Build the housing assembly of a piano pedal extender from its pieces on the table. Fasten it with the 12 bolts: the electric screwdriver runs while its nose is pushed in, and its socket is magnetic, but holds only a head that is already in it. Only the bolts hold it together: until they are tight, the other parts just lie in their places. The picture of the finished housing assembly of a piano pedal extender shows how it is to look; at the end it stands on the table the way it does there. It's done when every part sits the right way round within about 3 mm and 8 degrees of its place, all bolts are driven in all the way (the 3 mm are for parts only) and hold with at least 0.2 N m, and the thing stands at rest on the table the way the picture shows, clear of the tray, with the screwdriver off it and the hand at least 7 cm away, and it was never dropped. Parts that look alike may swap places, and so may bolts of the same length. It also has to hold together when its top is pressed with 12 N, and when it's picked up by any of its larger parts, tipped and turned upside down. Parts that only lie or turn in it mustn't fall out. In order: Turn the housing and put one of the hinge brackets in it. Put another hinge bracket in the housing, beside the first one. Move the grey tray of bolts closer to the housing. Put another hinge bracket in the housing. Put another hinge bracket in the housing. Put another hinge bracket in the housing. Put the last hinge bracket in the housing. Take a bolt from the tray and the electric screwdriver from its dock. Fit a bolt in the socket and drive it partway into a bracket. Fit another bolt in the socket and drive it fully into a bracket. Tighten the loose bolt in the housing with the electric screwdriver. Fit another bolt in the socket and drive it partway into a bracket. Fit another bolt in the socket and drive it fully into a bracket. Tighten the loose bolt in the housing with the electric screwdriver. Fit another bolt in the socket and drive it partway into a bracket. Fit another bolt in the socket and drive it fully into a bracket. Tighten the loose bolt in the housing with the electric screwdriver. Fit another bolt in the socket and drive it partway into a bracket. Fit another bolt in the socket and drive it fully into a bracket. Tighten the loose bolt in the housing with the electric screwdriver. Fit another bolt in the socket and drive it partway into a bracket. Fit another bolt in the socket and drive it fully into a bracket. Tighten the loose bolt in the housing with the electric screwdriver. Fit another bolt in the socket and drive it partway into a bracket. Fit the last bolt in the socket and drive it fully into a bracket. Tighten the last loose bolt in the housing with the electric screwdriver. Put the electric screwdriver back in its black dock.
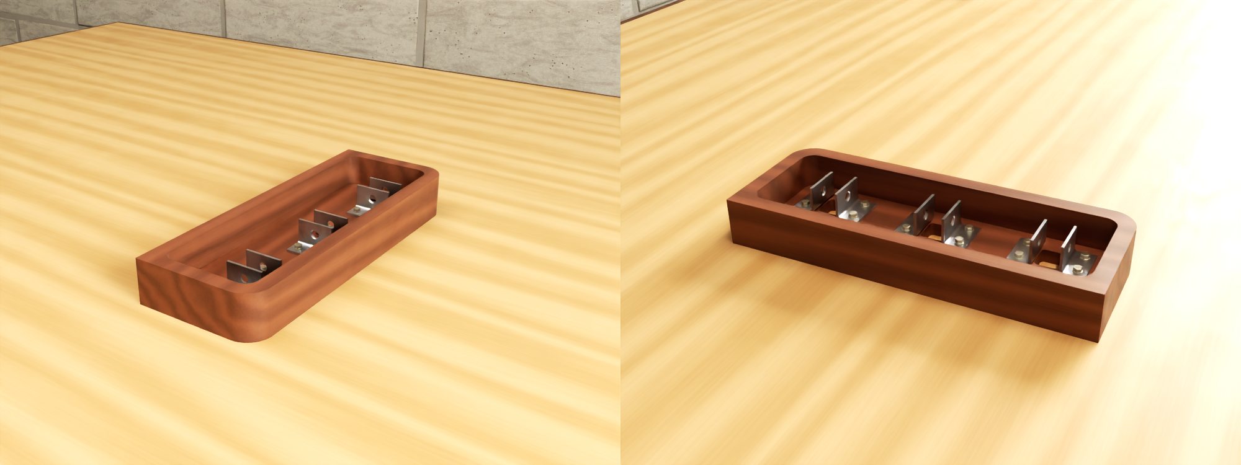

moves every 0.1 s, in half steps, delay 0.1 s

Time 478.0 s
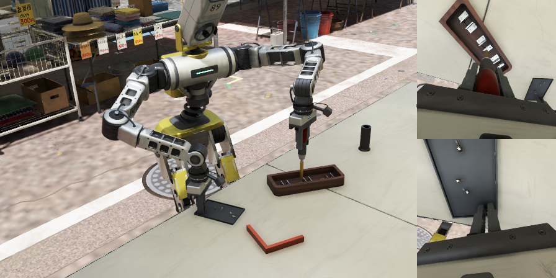C526 R477733588500600500465500407006e411654606 L569693622501600499436500423034e590630691

hold
R499500502500500500507
hold
R500500500
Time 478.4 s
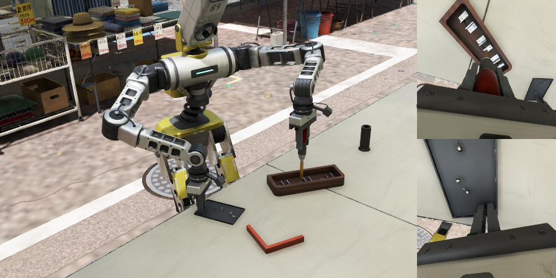C526 R477733588500600500465500406006e411654606 L569693622501600499436500423034e590630691

hold
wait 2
R500500500500500500507
R503500499
R507500499
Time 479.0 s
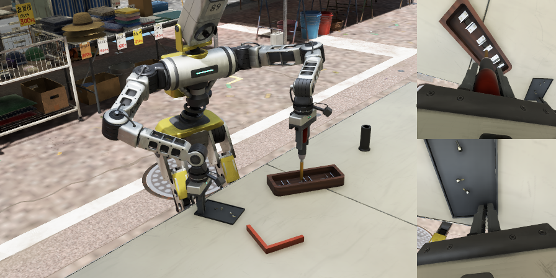C526 R477733588500600500464500407007e411654606 L569693622501600499436500423034e590630691

R513500498
R517500498
R516500499
R510500498
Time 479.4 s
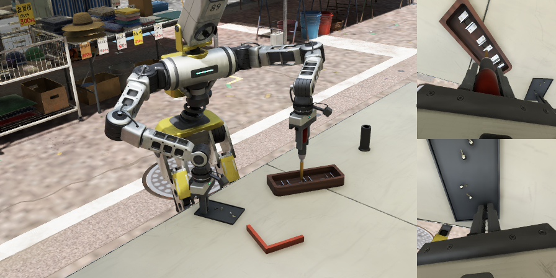C526 R480733588500600500465500406007e413654605 L569693622501600499436500423034e590630691

R505500498500500500514
R503500499500500500505
R500500500500500500497
hold
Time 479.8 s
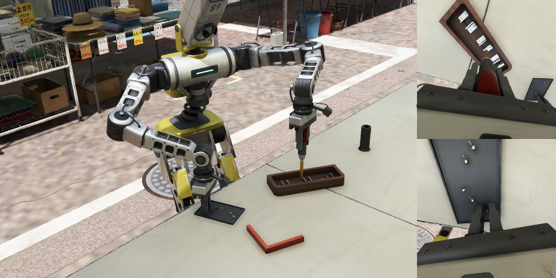C526 R481733587499600500464500407013e415655605 L569693622501600499436500423034e590630691

R500500500498500499497
hold
hold
R497500501
R495500502
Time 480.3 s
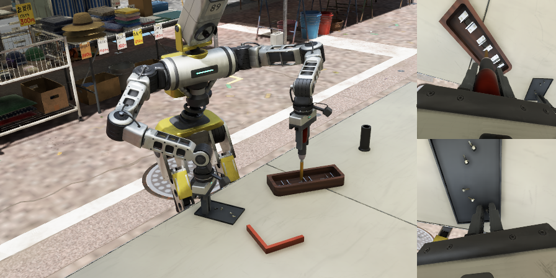C526 R481733587500600499464499407012e415655605 L569693622501600499436500423034e590630691

R491498504
R487498507
R486500504
R488502501
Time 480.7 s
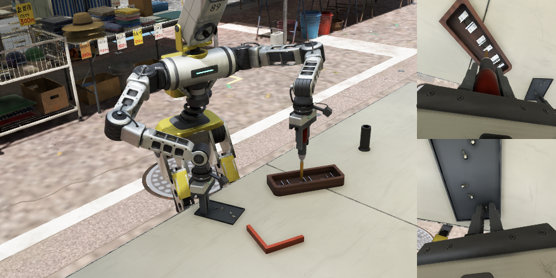C526 R479733588500600499465499407012e413654605 L569693622501600499436500423034e590630691

hold
hold
R499500502
hold
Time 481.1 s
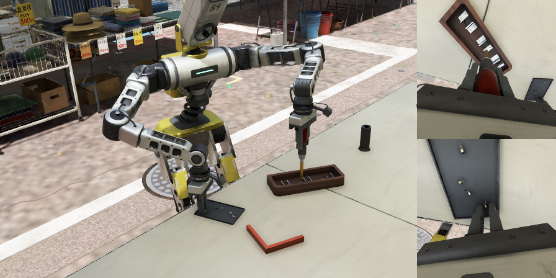C526 R478733588500600499465499407012e411654606 L569693622501600499436500423034e590630691

hold
hold
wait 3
R500500500500500500497
hold
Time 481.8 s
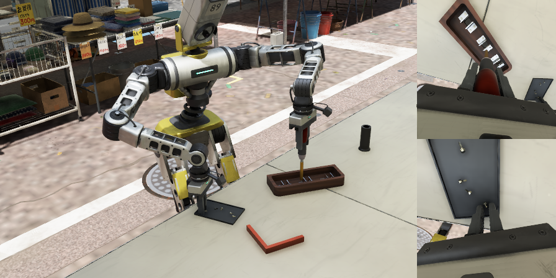C526 R477733588500600499464499407008e411654606 L569693622501600499436500423034e590630691

R500500500500500500497
hold
hold
hold
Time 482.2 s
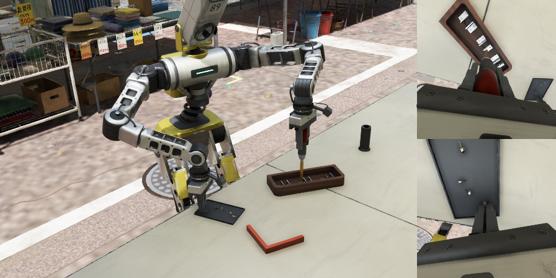C526 R477733588500600499464499407002e411654606 L569693622501600499436500423034e590630691

hold
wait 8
L497500501
L496502503
L496504503
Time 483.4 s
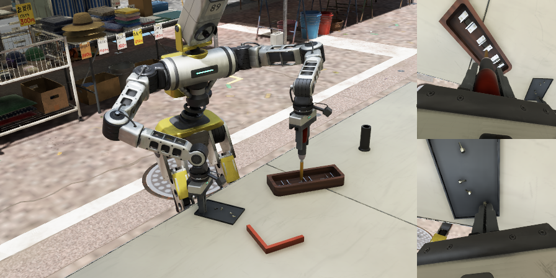C526 R477733588500600499464499407002e411654606 L568693622501600499436500423034e590630691

L499508502
L499508502
hold
hold
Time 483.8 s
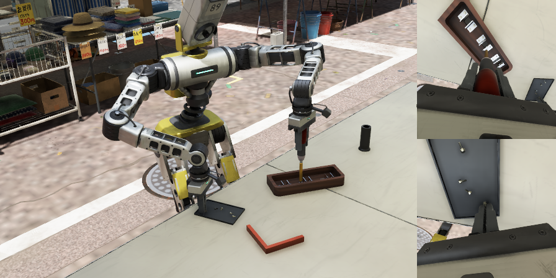C526 R477733588500600499464499407002e411654606 L568694622501600499436500423034e590631691

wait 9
L500504500
hold
hold
hold
L500500500
L500496500
hold
hold
L502502501
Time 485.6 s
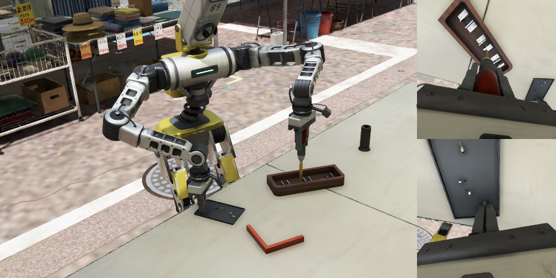C526 R477733588500600499464499407002e411654606 L568694622501600499436500423034e590631691

L502506501
hold
hold
hold
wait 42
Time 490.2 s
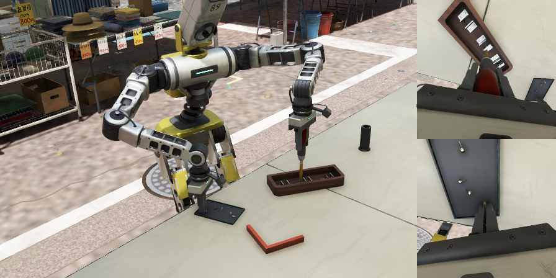C526 R477733588500600499464499407002e411654606 L568694622501600499436500423034e590631691

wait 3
L500500500
L500496500
hold
hold
L500500500
L500504500
hold
hold
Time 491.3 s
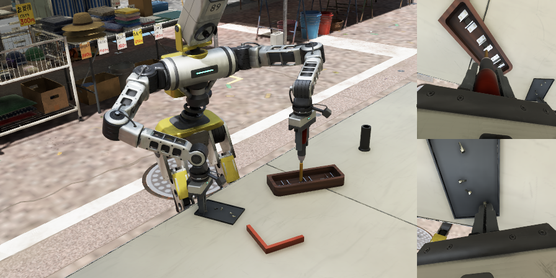C526 R477733588500600499464499407002e411654606 L568695622501600499436500423034e590631691

hold
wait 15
L500500500
L500502500
L500504500
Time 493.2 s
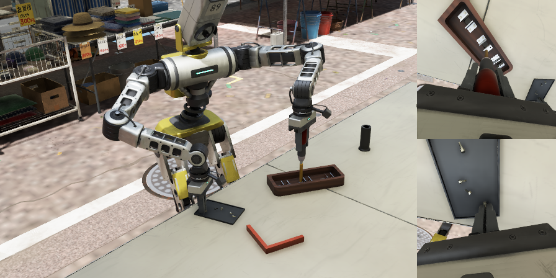C526 R477733588500600499464499407002e411654606 L568695622501600499436500423034e590631691

hold
hold
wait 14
R500496500 L498502499
R500488500 L498506499
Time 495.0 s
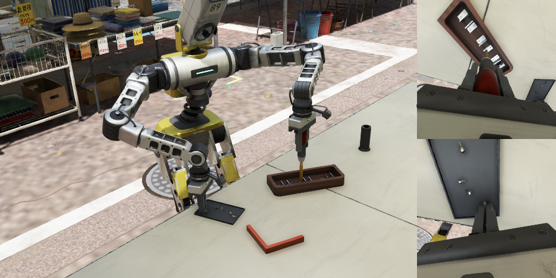C526 R477733588500600499465499407002e411654606 L568696622501600499436500423034e590631690

R507478504504496497500 L500510500
R517468507506488492500 L500514500
R536462514511476483500 L500516500
R552460521517464475500 L500514500
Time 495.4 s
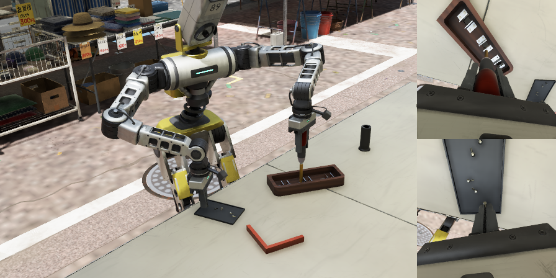C526 R480727590504600503471504404002e411653606 L568697622501600499436500423034e590632690

R568462525519454467500 L500514500
R577466525519448460500
R580470528517448455500
R583472532514448451500e527520501
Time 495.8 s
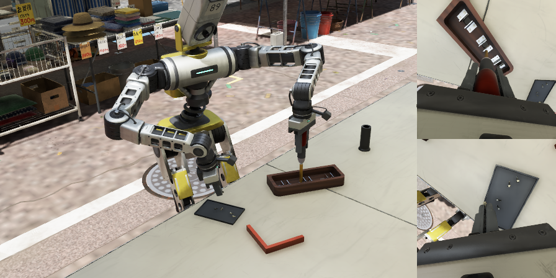C526 R497718596529592525515521403002e414655605 L568697622501600499436500423034e590632690

R583476530511450449500
R583478530507452447500
R575484528505458448500
R567488524503464452500
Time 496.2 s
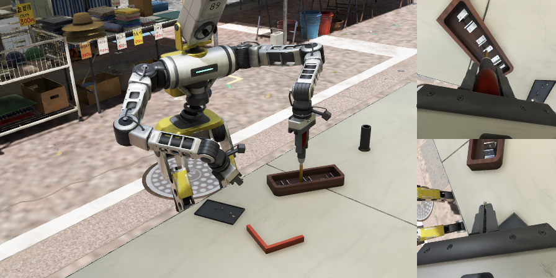C526 R515713603549575544555513417002e422662606 L568697622501600499436500423034e590631690

R549492519502474462500
R532494512500484475500
R516498504498492486500
R506500501
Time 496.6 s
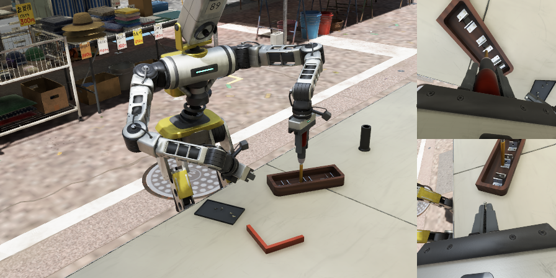C526 R523712606557563552568500426002e427668608 L568697622501600499436500423034e590632690

L500508500
L500506500
L498502504497500501500
L497498510492500498500
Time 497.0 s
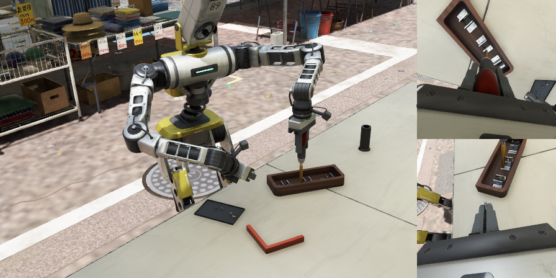C526 R523712606557563552568500426002e427668608 L568697622501600499436500423034e590631691

L497498523481500497500
L497504537471500496500
L494506542465500493500
L494508542465500493500
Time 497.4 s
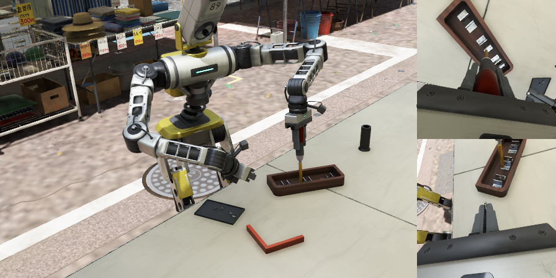C526 R523712606557563552568500426002e427668608 L567697628504598482436489424034e595631700

L495510540467500494500
L493512539467500494500
L493510530474500493500
L496506520484500496500
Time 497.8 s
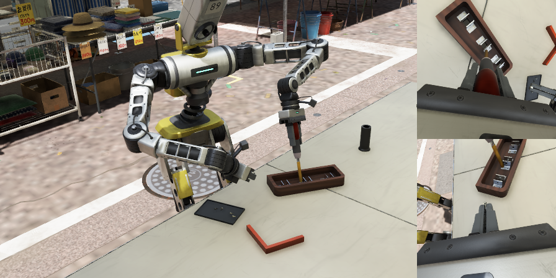C526 R523712606557563552568500426002e427668608 L566699637509590456435472429034e601635717

L497500514489500499500
L496496512
L496494512
L498494512
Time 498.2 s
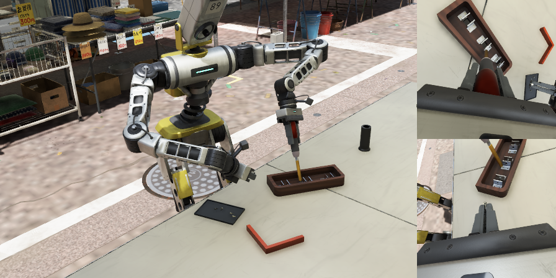C526 R523712606557563552568500426002e427668608 L565699640510586451434468431034e601637723

L497494510
hold
hold
L500500500
hold
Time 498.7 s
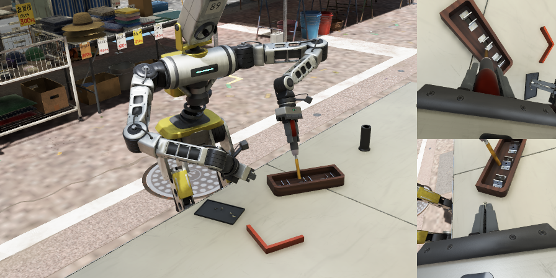C526 R523712606557563552568500426002e427668608 L564699641510587451434469431034e601637725

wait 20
L500496500
L501492503
L498484504
L494472503
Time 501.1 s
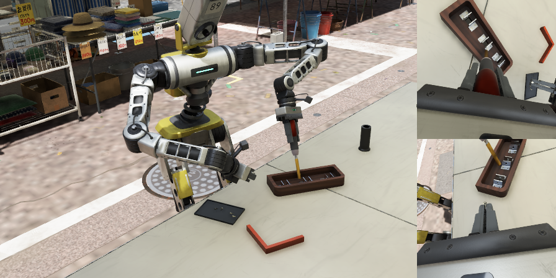C526 R523712606557563552568500426002e427668608 L565698641510587451434469431034e602636725

L489462499501502503500
L478456491502504510500
L468452479504504514500e495472475
L458450469506504519500
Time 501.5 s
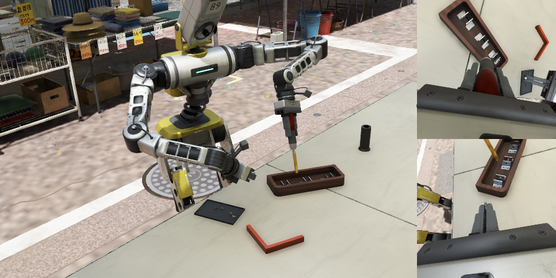C526 R523712606557563552568500426002e427668608 L562691641506587451435467432034e601634725

L451450461507506522500
L446454456508506524500
L445460455508506524500
L445466455508508524500
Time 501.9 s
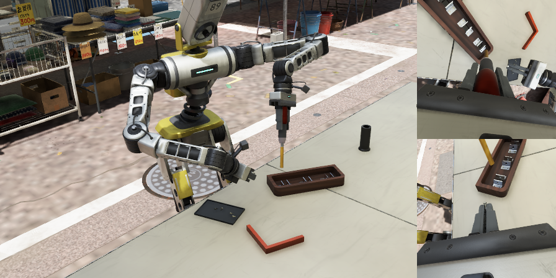C526 R523712606557563552568500426002e427668608 L551681633490590457438461432034e599628715

L446474456508508524500
L453486460508506520500e483496450
L464496465505504516500
L473502474503502511500
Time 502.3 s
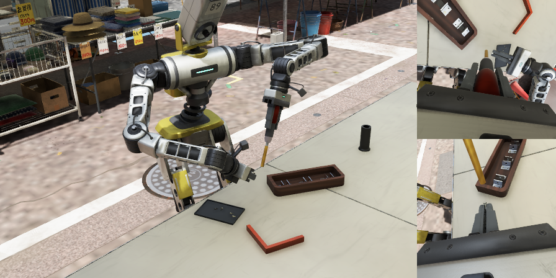C526 R523712606557563552568500426002e427668608 L539675622471589465442455433034e595628701

L482506486502500505500
L490506493
L496506495
L498502499
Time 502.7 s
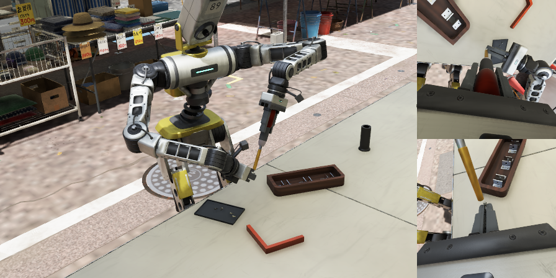C526 R523712606557563552568500426002e427668608 L535677619468588466443453432034e594629697

hold
hold
hold
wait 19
L501502498
